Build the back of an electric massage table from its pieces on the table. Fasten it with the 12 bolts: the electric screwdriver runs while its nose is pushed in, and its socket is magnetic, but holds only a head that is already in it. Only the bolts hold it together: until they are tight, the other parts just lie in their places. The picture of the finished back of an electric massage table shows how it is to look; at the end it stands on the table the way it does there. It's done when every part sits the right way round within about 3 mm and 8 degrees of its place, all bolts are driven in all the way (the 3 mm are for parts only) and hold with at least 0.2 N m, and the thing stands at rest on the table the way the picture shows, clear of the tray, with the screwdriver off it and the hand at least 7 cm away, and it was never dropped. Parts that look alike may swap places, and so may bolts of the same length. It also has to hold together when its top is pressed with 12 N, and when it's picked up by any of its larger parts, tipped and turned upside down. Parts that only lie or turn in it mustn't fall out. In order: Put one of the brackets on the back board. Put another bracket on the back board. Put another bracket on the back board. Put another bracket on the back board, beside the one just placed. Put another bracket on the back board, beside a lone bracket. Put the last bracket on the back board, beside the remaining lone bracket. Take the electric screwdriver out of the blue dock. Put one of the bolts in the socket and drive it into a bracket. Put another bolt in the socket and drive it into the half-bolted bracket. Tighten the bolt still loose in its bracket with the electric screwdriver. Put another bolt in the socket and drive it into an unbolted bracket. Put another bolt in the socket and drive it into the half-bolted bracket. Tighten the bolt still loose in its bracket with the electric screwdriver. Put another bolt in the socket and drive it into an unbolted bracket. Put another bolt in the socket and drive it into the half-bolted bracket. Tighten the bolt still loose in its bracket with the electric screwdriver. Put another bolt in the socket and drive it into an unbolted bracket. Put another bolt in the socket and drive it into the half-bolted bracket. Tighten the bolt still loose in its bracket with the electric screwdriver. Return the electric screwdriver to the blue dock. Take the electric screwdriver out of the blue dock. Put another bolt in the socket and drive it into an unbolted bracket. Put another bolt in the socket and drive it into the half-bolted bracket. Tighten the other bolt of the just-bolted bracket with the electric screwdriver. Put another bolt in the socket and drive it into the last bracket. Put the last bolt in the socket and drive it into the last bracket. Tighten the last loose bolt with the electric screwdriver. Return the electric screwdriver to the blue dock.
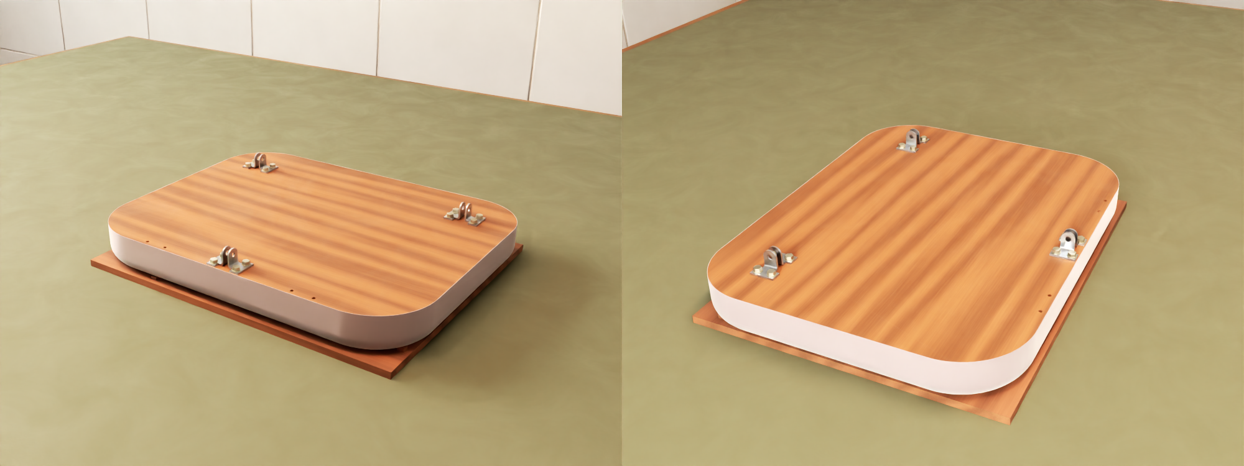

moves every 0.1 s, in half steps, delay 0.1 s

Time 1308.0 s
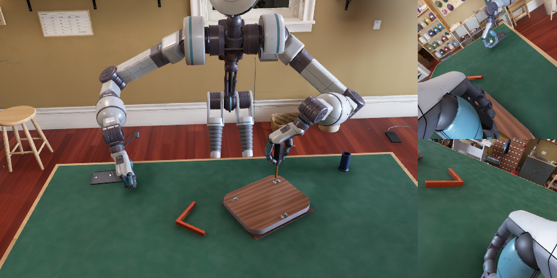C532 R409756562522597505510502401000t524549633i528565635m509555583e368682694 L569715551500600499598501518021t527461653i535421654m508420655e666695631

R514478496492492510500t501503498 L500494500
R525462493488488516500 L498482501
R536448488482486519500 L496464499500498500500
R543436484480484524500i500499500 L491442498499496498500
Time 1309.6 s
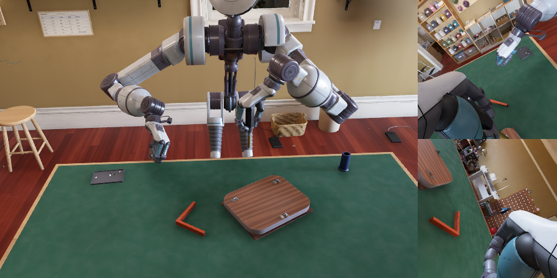C532 R442714546468579448557472423000t524549633i528565635m509555583e374693683 L532669544501600499595499532021t527461653i535421654m508420655e635679590

R552502479471490529500t501504498 L393476482499492502500
R552508479470492527500 L391484482498494501500
R552512479470492527500 L391490482498494501500
R553516481471494529500 L391500482498492501500
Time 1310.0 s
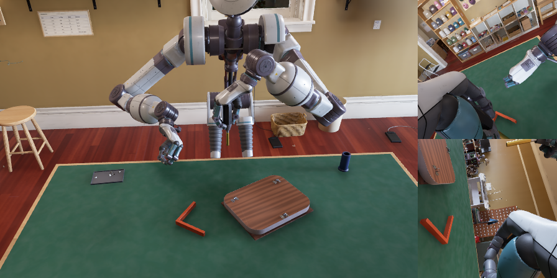C532 R450714542458562434566471431000t524549633i528565635m509555583e383705681 L512665541501600499593499536021t527461653i535421654m508420655e621676582

R552516479471496529500 L393508480499492502500
R552514479472496526500 L393518482499494502500
R550512480474498526500 L398530482496494501500
R543510482475498523500 L405546485496492501500t499475491
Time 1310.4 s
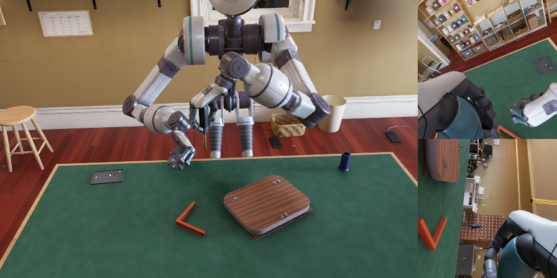C532 R462716536450535421575472440000t524549633i528565635m509555583e401724682 L488667537502600499591499541021t526461653i535421654m508420655e599674575

R535508484480498518500 L417556485499492502500
R525506491487498512500 L437560488499494502500
R515502494492500508500 L456556491498496501500
R506502498 L476544496498496501500
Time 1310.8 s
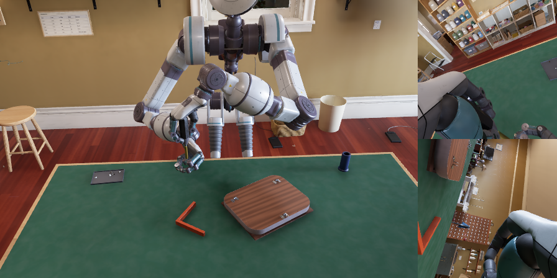C532 R468717533447520418578474443000t524549633i528565635m509555583e410730683 L473677534502600499589499546021t527461653i535421654m508420655e590677575

L489530499
hold
hold
L500498500
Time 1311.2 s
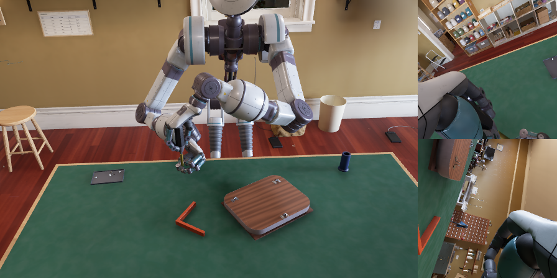C532 R469717533446518418578474443000t524549633i528565635m509555583e411731684 L469684534502600499588499547021t527461653i535421654m508420655e588680577

hold
Re546530525 Le493514504
hold
L501498502
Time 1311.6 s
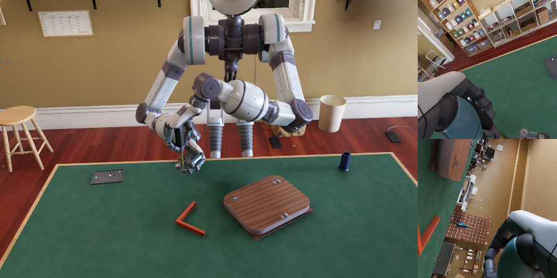C532 R469717533446518418578474443000t524549633i528565635m509555583e417735687 L469684533501600499588500547021t527461653i535421654m508420655e587683578

R500496500498500501500 L502494499498500501500
hold
L500500500
R500498500
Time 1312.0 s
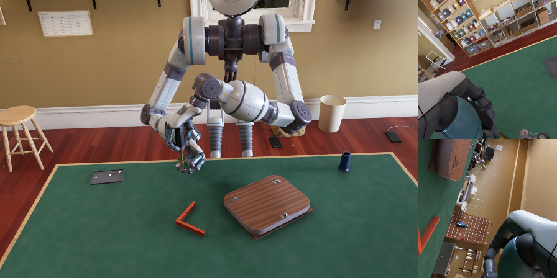C532 R469717533446518417578474444000t524549633i528565635m509555583e417735687 L469684533501600498588500547021t527461653i535421654m508420655e587682578

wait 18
Lt500475491
hold
hold
hold
hold
hold
hold
hold
hold
L500498500500498500500
L501502502500492500500
L499506504500484500500
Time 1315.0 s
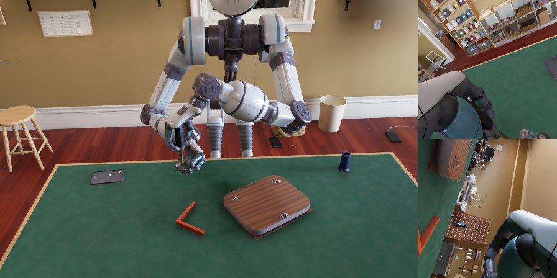C532 R469717533446518417578474444000t524549633i528565635m509555583e417735687 L469684533501600498588500548021t527461653i535421654m508420655e587683578

L499512504500474500500
L499516504500466500500
L501516504498470501500
L501510502498480501500
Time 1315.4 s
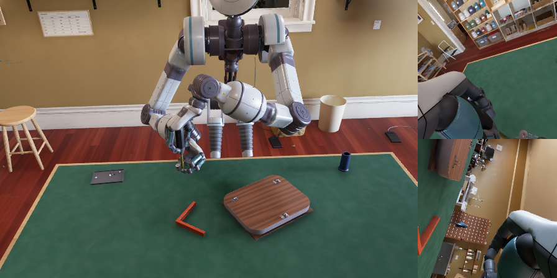C532 R469717533446518417578474444000t524549633i528565635m509555583e417735687 L469687534501600499577500564021t527461653i535421654m508420655e586686579

L500506500
L500504500500496500500
hold
L500500500
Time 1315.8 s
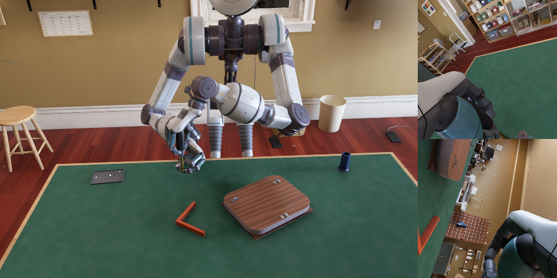C532 R469717533446518417578474444000t524549633i528565635m509555583e417735687 L469689534501600498573500569021t527461653i535421654m508420655e586687580

L501500502500496500500
L501500502500490500500
L501498502500486500500
L501498502499488498500
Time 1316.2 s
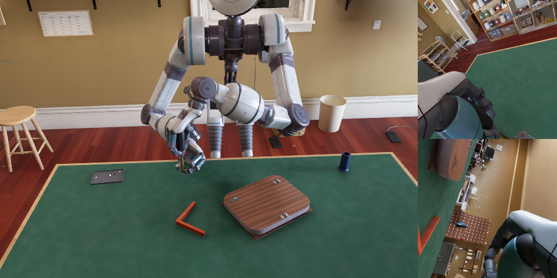C532 R469717533446518417578474444000t524549633i528565635m509555583e417735687 L470689534501600498570500571020t527461653i535421654m508420655e586687580

L499498502499498498500
L498498501500508500500
L499498498500518500500
L501498498500524500500
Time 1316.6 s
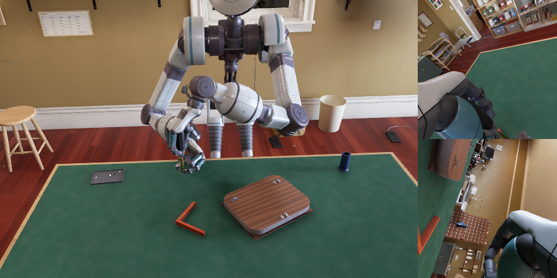C532 R469717533446518417578474444000t524549633i528565635m509555583e417735687 L469689535502600498568500573020t527461653i535421654m508420655e585687580

L501498498500522500500
Ri500498500 L501500498501516502500
Rt501504498 L502500499501504502500
Rt501505497m500500499 L502498501500494500500
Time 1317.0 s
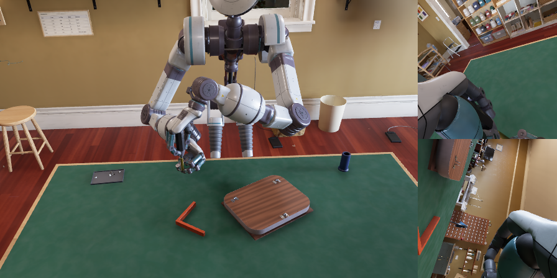C532 R469717533446518417578474444000t525549633i528565635m509555583e417735687 L469689534501600498578500562020t527461653i535421654m508420655e587686580

Ri501497499m500500497 L499498502500488500500
L499498502500486500500
Rm500501497 L499498502500490500500
Rt501504498i500499500m500501499
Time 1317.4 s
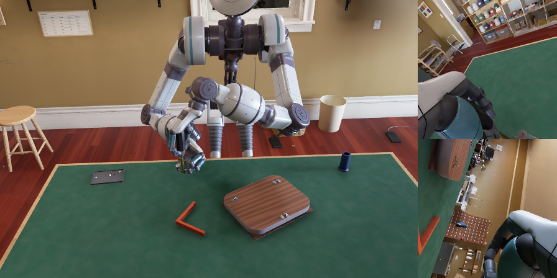C532 R469717533446518417578474444000t525549633i528564635m509555581e417735687 L469689534501600498574500567020t527461653i535421654m508420655e586687580

Rt500504498m500500501 L500494500
Rm500499503 L500490500
Ri500499499 L500486500
Rt501505498i500498499 L500482500
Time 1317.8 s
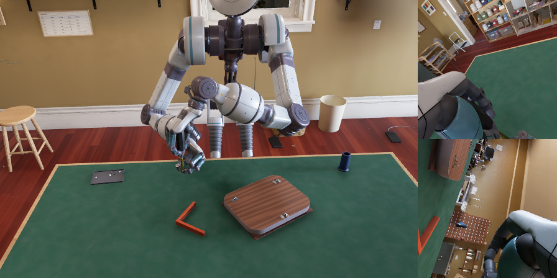C532 R469717533446518417578474444000t524550633i528564636m509555582e417735687 L469688534501600498573500569020t527461653i535421654m508420655e586686580

Rt500502499i500498498m500500501 L499482498
Rt500503499i500497498 L499482496
Rm500500499 L501486498
L501488498
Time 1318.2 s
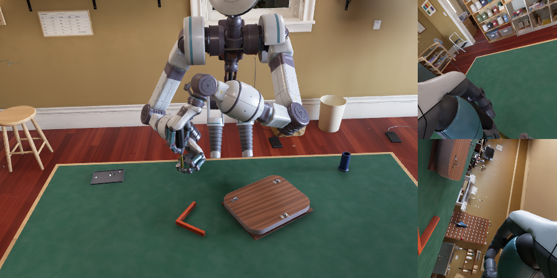C532 R469717533446518417578474444000t524551632i528564635m509555583e417735687 L469685534501600498573500569020t527461653i535421654m508420655e585685579

Rm500501498
Ri501497498m500501498
hold
Rm500500499
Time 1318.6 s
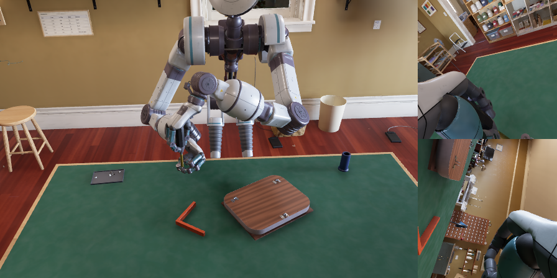C532 R469717533446518417578474444000t524551632i528564635m509556580e417735687 L469684533501600498573500569020t527461653i535421654m508420655e585684578

Le436570540
hold
hold
hold
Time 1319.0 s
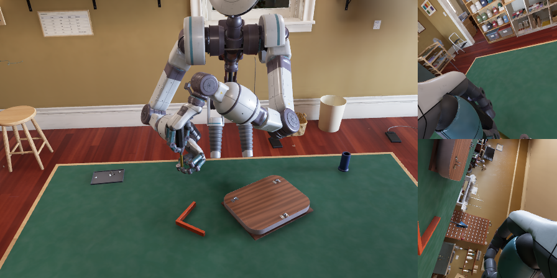C532 R469717533446518418578474443000t524551632i528564635m509556580e417735687 L469685533501600499573500569020t527461653i535421654m508420655e577694584

hold
hold
hold
hold
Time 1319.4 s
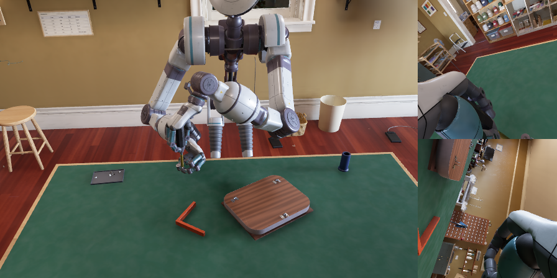C532 R469717533446518417578474444000t524551632i528564635m509556580e417734687 L470684533501600498573500569020t527461653i535421654m508420655e577693584

hold
hold
hold
hold
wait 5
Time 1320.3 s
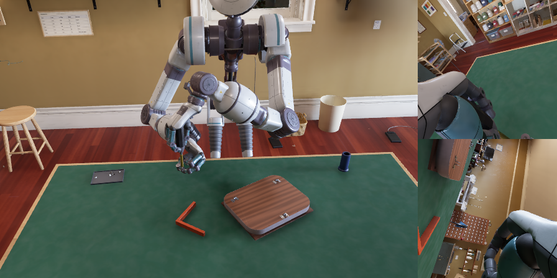C532 R469717533446518417578474444000t524551632i528564635m509556580e417734687 L469684533501600498573500569020t527461653i535421654m508420655e577693584

hold
hold
hold
hold
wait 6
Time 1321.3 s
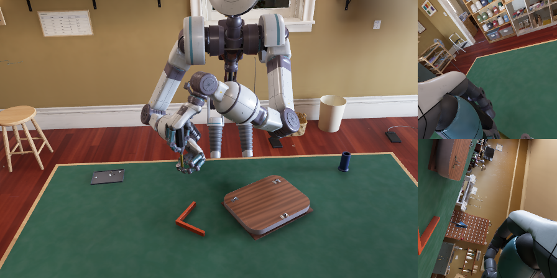C532 R469717533446518417578474444000t524551632i528564635m509556580e417734687 L469684533501600498573500569020t527461653i535421654m508420655e577693584

hold
hold
hold
hold
hold
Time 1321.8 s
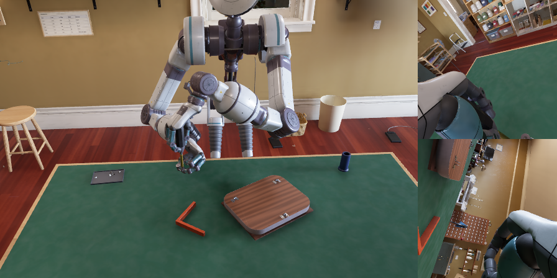C532 R469717533446518417578474444000t524551632i528564635m509556580e417734687 L469684533501600498573500569020t527461653i535421654m508420655e577693584

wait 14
Li497513496
hold
hold
hold
hold
hold
hold
hold
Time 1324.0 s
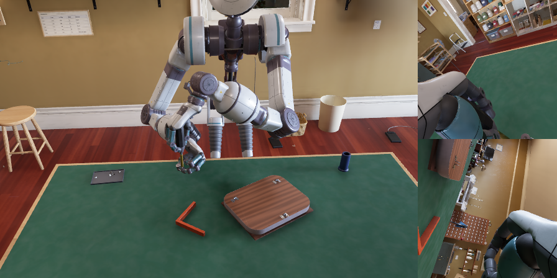C532 R469717533446518417578474444000t524551632i528564635m509556580e417734687 L469684533501600498573500569021t527461653i534421654m508420655e577693584

hold
hold
hold
hold
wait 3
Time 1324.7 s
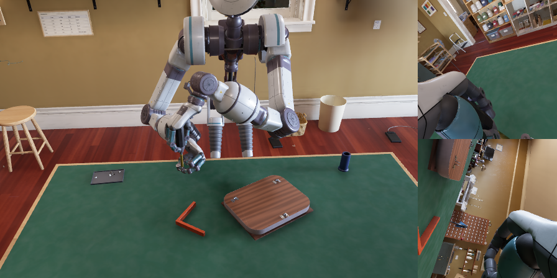C532 R469717533446518417578474444000t524551632i528564635m509556580e417734687 L469684533501600498573500569021t527461653i534421654m508420655e577693584

hold
hold
hold
hold
hold
hold
Lt499475491
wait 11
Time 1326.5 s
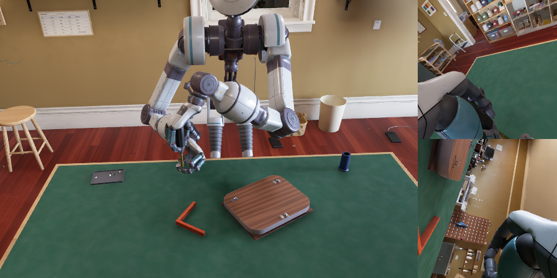C532 R469717533446518417578474444000t524551632i528564635m509556580e417734687 L469684533501600498573500569021t527461653i534421654m508420655e577693584

hold
hold
hold
hold
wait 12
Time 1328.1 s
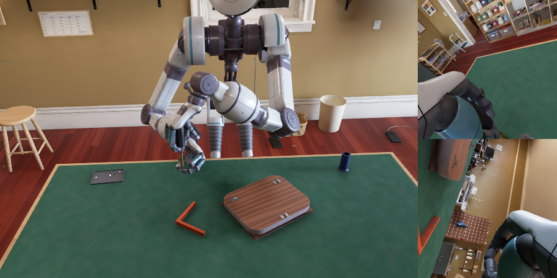C532 R469717533446518417578474444000t524551632i528564635m509556580e417734687 L469684533501600498573500569021t527461653i534421654m508420655e577693584

hold
hold
hold
hold
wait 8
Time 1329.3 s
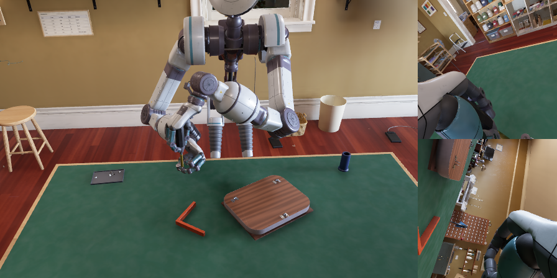C532 R469717533446518417578474444000t524551632i528564635m509556580e417734687 L469684533501600498573500569021t527461653i534421654m508420655e577693584

hold
hold
hold
hold
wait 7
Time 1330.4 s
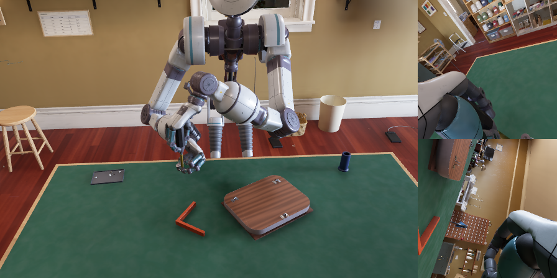C532 R469717533446518417578474444000t524551632i528564635m509556580e417734687 L469684533501600498573500569021t527461653i534421654m508420655e577693584

hold
hold
hold
hold
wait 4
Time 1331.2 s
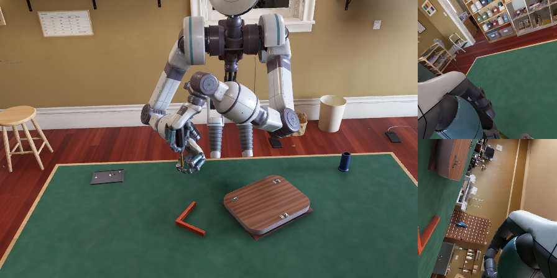C532 R469717533446518417578474444000t524551632i528564635m509556580e417734687 L469684533501600498573500569021t527461653i534421654m508420655e577693584

hold
hold
hold
hold
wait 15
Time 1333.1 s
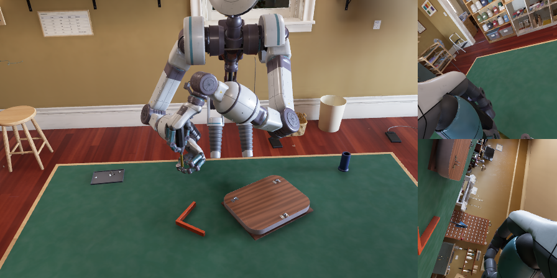C532 R469717533446518417578474444000t524551632i528564635m509556580e417734687 L469684533501600498573500569021t527461653i534421654m508420655e577693584

hold
hold
hold
hold
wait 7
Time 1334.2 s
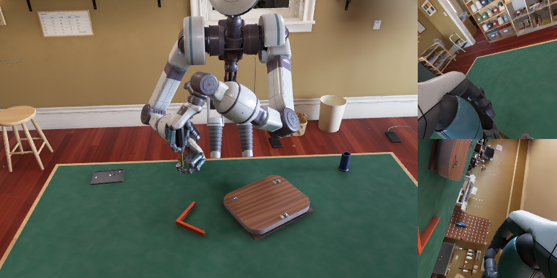C532 R469717533446518417578474444000t524551632i528564635m509556580e417734687 L469684533501600498573500569021t527461653i534421654m508420655e577693584

hold
hold
hold
hold
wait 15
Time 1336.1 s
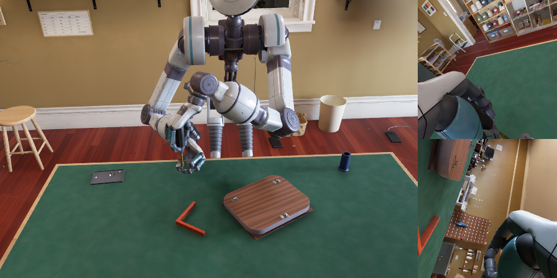C532 R469717533446518417578474444000t524551632i528564635m509556580e417734687 L469684533501600498573500569021t527461653i534421654m508420655e577693584

hold
hold
hold
hold
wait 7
